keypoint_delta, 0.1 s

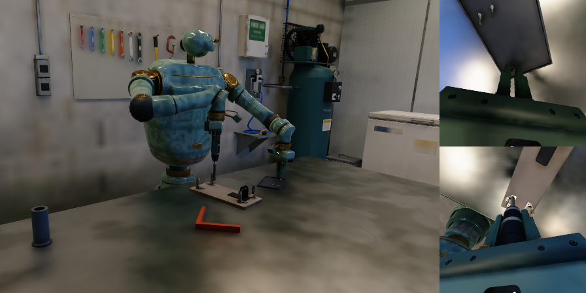R -7 285 1258, 0 100 0, -5 0 -100, 33. L 287 422 1399, 0 100 1, -52 -1 86, 9. Base. Camera 447, 1 21 98, 100 -4 0

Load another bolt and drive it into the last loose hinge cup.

R499504500499500467502500532 L498507498498500504503500497 B500500500
